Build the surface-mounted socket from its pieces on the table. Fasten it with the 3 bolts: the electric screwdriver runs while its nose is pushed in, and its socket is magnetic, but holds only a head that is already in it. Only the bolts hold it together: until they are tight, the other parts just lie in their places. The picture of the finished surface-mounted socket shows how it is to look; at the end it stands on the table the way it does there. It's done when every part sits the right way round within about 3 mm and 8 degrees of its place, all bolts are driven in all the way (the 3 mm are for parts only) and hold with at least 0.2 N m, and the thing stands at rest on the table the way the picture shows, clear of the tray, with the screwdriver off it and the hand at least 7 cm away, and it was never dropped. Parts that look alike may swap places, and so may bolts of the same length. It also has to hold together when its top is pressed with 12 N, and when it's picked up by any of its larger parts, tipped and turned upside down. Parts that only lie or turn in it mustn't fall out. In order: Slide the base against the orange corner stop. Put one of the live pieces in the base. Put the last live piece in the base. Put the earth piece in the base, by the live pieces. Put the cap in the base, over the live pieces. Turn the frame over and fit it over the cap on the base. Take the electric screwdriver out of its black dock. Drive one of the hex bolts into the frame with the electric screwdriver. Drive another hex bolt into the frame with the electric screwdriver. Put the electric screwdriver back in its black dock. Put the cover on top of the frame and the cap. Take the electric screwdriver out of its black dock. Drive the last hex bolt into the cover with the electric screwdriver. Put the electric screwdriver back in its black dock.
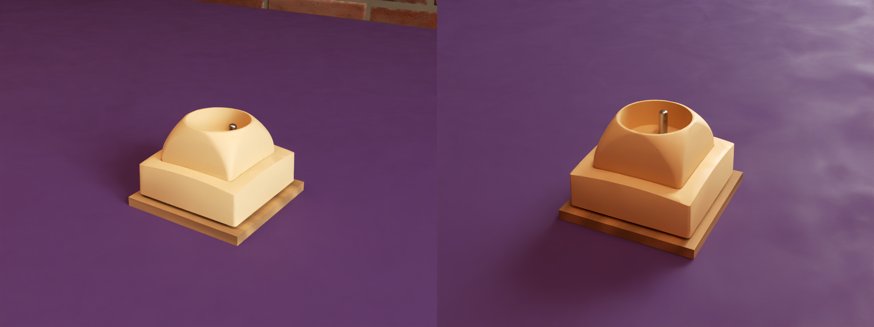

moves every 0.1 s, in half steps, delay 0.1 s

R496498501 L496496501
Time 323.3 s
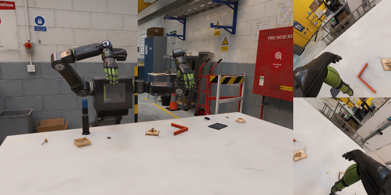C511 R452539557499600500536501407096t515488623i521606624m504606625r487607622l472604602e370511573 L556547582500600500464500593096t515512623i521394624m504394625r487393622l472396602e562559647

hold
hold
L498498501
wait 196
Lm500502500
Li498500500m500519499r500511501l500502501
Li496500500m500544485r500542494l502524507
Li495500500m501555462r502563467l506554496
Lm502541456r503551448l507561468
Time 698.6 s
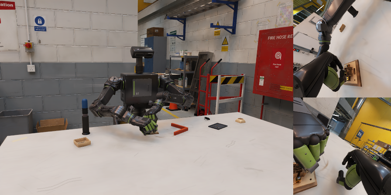C511 R509611538550586498579454459009t517530607i518565608m506544574r490540566l479539560e417590604 L508610566509593466576516563000t518461605i519444606m506456565r490459559l479459553e576583648

hold
Lt500498499r500499499
Li500502499
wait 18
Lt501498500
hold
Li500503499
hold
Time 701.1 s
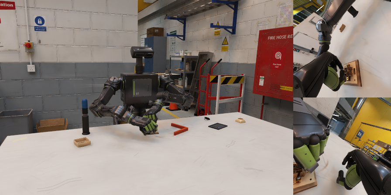C511 R509611538550586498579454459009t517530607i518565608m506544574r490540566l479539560e417590604 L508610566509593466576516563000t518461605i519445607m506456565r490458557l479459552e576583648

Lt500498499
hold
Lt500497499
hold
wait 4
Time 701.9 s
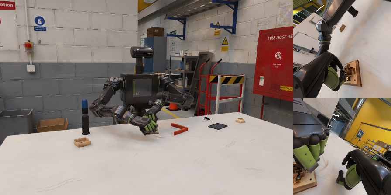C511 R509611538550586498579454459009t517530607i518565608m506544574r490540566l479539560e417590604 L508610566509593466576516563000t518461605i519445607m506456565r490458557l479459552e576583648

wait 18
L500496500
L500492500
L503490501
L503488501500502506500
L503488503502504510500
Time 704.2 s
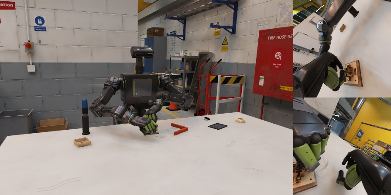C511 R509611538550586498579454459009t517530607i518565608m506544574r490540566l479539560e417590604 L508609566508594466576516562000t518461606i519445607m506456565r490458557l479459552e576582648

L507488502503506518500
L510486498503510525500
L512486498504512528500
L509486501504512528500e510508511
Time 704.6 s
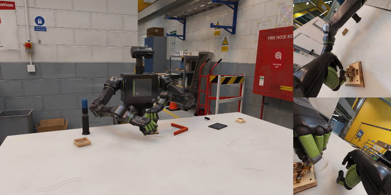C511 R509611538550586498579454459009t517530607i518565608m506544574r490540566l479539560e417590604 L509606565492594468577526558000t518461606i519445607m506456565r490458557l479459552e579584651

L507488502504508522500
L506492500501504515500
L503496501501502508500
hold
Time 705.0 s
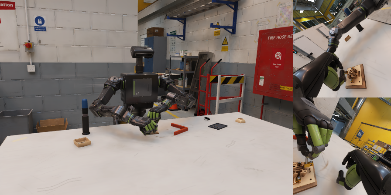C511 R509611538550586498579454459009t517530607i518565608m506544574r490540566l479539560e417590604 L509605565477593471575536555000t518461606i519445607m506456565r490458557l479459552e580586652

hold
hold
hold
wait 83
L501502504500504500500
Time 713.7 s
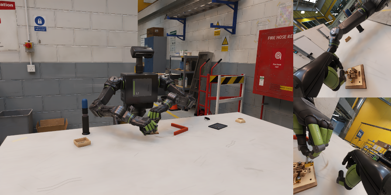C511 R509611538550586498579454459009t517530607i518565608m506544574r490540566l479539560e417590604 L509605565477593471575536555000t518461606i519445607m506456565r490458557l479459552e580586652

L501506504500506500500
L501508502
L501510502500502500500
L501510502
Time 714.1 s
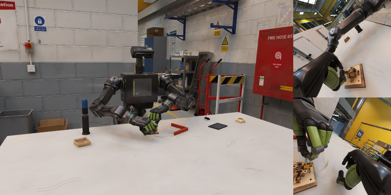C511 R509611538550586498579454459009t517530607i518565608m506544574r490540566l479539560e417590604 L509606565476593472577536553000t518461606i519445607m506456565r490458557l479459552e579587652

L501508502
L501504502
L501502502
hold
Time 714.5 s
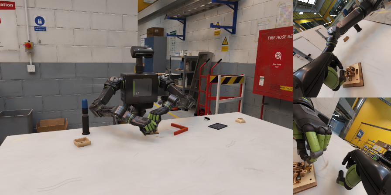C511 R509611538550586498579454459009t517530607i518565608m506544574r490540566l479539560e417590604 L509608565476593472577536553000t518461606i519445607m506456565r490458557l479459552e579587652

L503498503501500497500
L501496502504498488500
L496496501506498476500
L492496501507498472500
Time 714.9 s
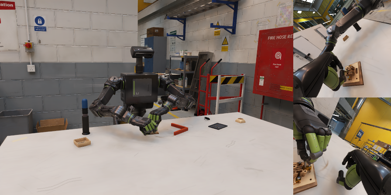C511 R509611538550587498579454459009t517530607i518565608m506544574r490540566l479539560e417590604 L510609565482595474579530554000t518461606i519445607m506456565r490458557l479459552e578584650

L492498501507498474500
L493498505506498483500
L496498506506500493500
L501496502511500502500
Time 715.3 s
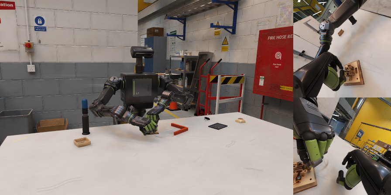C511 R509611538550586498579454459009t517530607i518565608m506544574r490540566l479539560e417590604 L508609565497598479582515556000t518461606i519445607m506456565r490458557l479459552e575579646

L504498499517500506500
L503500497517500506500
L500502496514500503500
L501502497509500501500
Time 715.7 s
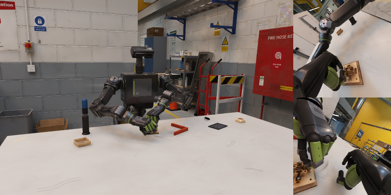C511 R509611538550586498579454459009t517530607i518565608m506544574r490540566l479539560e417590604 L509609565494599490581511558000t518461606i519445607m506456565r490458557l479459552e571578644

L500500500503500501500
hold
hold
hold
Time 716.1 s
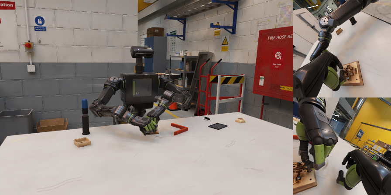C511 R509611538550586498579454459009t517530607i518565608m506544574r490540566l479539560e417590604 L508610565493599493581510558000t518461606i519445607m506456565r490458557l479459552e571577644

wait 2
Lt500499500i500501500
Lt500501500i500499500
Lt500503500i500497500
Lt500505501i499496500
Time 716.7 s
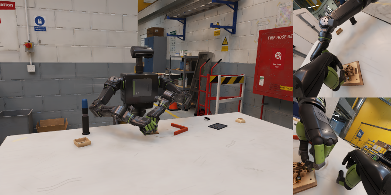C511 R509611538550586498579454459009t517530607i518565608m506544574r490540566l479539560e417590604 L508610564493599492581510558000t518462606i519443607m506455565r490458557l479459552e571577644

Lt500504500i499496500
Lt500503500m500501504r500501502l500501502
Lt500502500i500498500m500500506r500501504l500501504
Lm500500506l500501503
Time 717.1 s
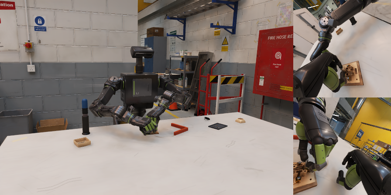C511 R509611538550586498579454459009t517530607i518565608m506544574r490540566l479539560e417590604 L508610564493599492581510558003t518466606i518439608m506456568r490459559l478460554e571577644

Lm500500505
Lt500501500r500500502l500500502
Lr500500502
Lm500500502r500500502
Lr500500502l500500502
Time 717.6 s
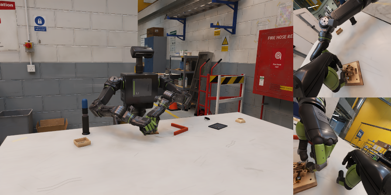C511 R509611538550586498579454459009t517530607i518565608m506544574r490540566l479539560e417590604 L509610564493599492581510558005t517467606i518439608m506456574r490459563l478460557e571577644

Lr500500502
Lr500501502l501501502
Lr500501502
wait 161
L501494504
L501488504
L503478503
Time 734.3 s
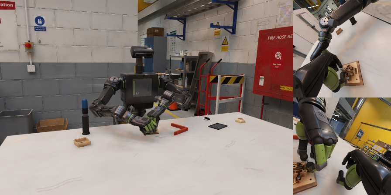C511 R509611538550586498579454459009t517530607i518565608m506544574r490540566l479539560e417590604 L509609565493599492581510558005t517467606i518439608m506456574r490460566l479461559e571577644

L503472503
L502474506
L502482506
hold
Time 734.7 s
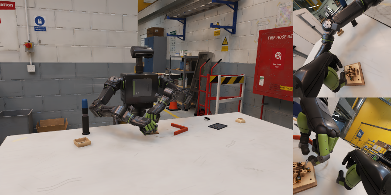C511 R509611538550586498579454459009t517530607i518565608m506544574r490540566l479539560e417590604 L509604565493599492581510558005t517467606i518439608m506456574r490460566l479461559e572575643

hold
hold
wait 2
Lt500502503i499497504m500500502
Lt500512512i498485514m499500516
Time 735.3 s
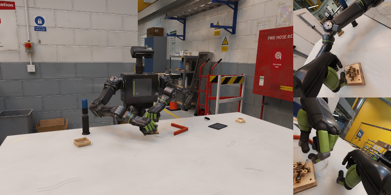C511 R509611538550586498579454459009t517530607i518565608m506544574r490540566l479539560e417590604 L509604565493599492581510558006t517468607i518438609m506456575r490460566l479461559e572575643

Lt500528518i500470517m498482538
Lt500534514i505464511m498453546
Lt498531505i506475503m500441533
Lt498519499i505489500m502460512
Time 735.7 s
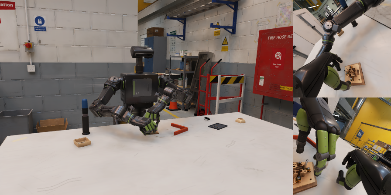C511 R509611538550586498579454459009t517530607i518565608m506544574r490540566l479539560e417590604 L509604565493599492581510558080t517503625i521400625m504416624r490460566l479461559e572575643

Li503494499m502478501
hold
hold
Lm500498500
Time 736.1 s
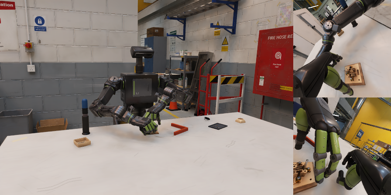C511 R509611538550586498579454459009t517530607i518565608m506544574r490540566l479539560e417590604 L509604565493599492581510558096t516512623i524394624m506394626r490460566l479461559e572575643

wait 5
R501492502 L501496504500502500500t499487501i500508501m500508500
R501474502 L505492507498506501500t499485501i500512501m500512500
R501464502 L506486511494512500500t500486501i500513501m500511500
R501474504 L513482517489520500500t500488500i500511500m500511500
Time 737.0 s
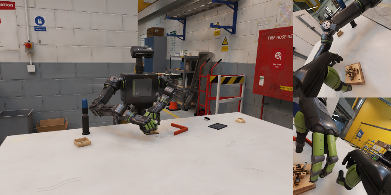C511 R509607538550586498579454459009t517530607i518565608m506544574r490540566l479539560e417588603 L510603566493599491584511554077t515498624i524406626m506404626r490460566l479461559e572575644

R501490504 L517478522485528501500t500487500i500511500m500512500
L518478525485532501500t500488500i500510500m500512500
L519480527485534499500t500495500i500511500m500512500
L519486527485534499500t500497500i500505500m500505500e519502512
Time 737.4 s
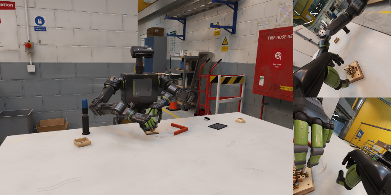C511 R509606538550587498579454459009t517530607i518565608m506544574r490540566l479539560e417588603 L513599570490598482594516532051t515485625i524419626m506419626r490460566l479461559e577576646

L519492527485534501500t500498500i500504500m500505500
L519496527484534502500t500493499i500503499m500503499r500500499
L519498527483534500500t501482497i499509499m500509498r500500497l500500498
L520498525485534499500t500501500i500501500m500501500r500500499l500500499
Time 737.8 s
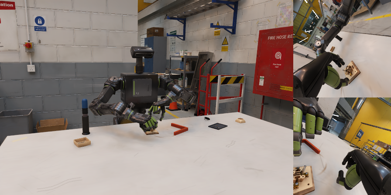C511 R509606538550586498579454459009t517530607i518565608m506544574r490540566l479539560e417588603 L517598575484595473598518505037t515477624i523426625m506425625r490460565l479461559e581578650

L518496525485534499500t500505501r500500501l500500501
L520498525485534501500
L521500527485534501500i500498500l500500501
L520500525485534499500
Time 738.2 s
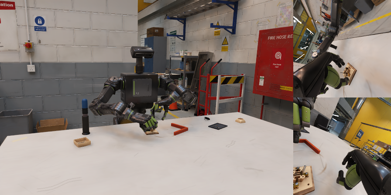C511 R509606538550586498579454459009t517530607i518565608m506544574r490540566l479539560e417588603 L520598580476592468596517478043t515482625i524424625m506424625r490460566l479461560e583580652

L520498525485534499500t500501500
L520500525485534499500
L520500525485534499500
L518500525485534499500
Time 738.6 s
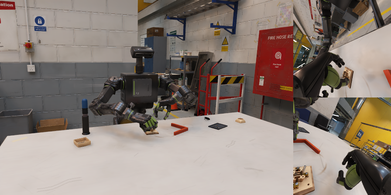C511 R509606538550586498579454459009t517530607i518565608m506544574r490540566l479539560e417588603 L524598585468588464587513452044t515483625i523424625m506424625r490460566l479461560e584581653

L518500525485534499500e508496504
L519502523485534501500
L519504523485532501500
L517504523485532499500
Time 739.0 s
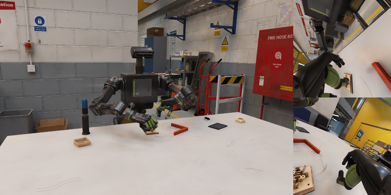C511 R509606538550587498579454459009t517530607i518565608m506544574r490540566l479539560e417588603 L528598590458583464572506431044t515483625i523424625m506424625r490460566l479461560e585581654

L517504522487528499500
L513502517491522499500
L506500511494514500500
L502498506
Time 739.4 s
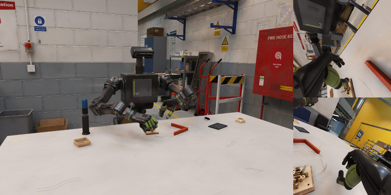C511 R509606538550587498579454459009t517530607i518565608m506544574r490540566l479539560e417588603 L530599593452581465559500420044t515483625i523424625m506424625r490460566l479461560e586581655

hold
hold
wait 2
B499504500
B498512500
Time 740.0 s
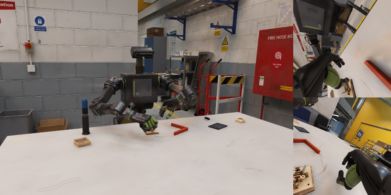C511 R509606538550586498579454459009t517530607i518565608m506544574r490540566l479539560e417588603 L531599593452581465559500419044t515483625i523424625m506424625r490460566l479461560e587581655

B497523500
B496533500
B495542500
B494550500
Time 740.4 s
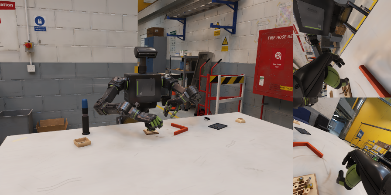C511 R521606544550586498579454459009t517530607i518565608m506544574r490540566l479539560e429588609 L543599600452581465559500419044t515483625i523424625m506424625r490460566l479461560e599582662

B493557499
B492562499
B491565500
B491567500
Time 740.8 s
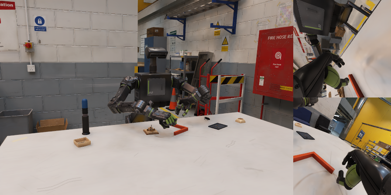C511 R544606557550586498579454459009t517530607i518565608m506544574r490540566l479539560e452588622 L566599612452581465559500419044t515483625i523424625m506424625r490460566l479461560e622581674

B491567500
B492566500
B492563500
B492559499
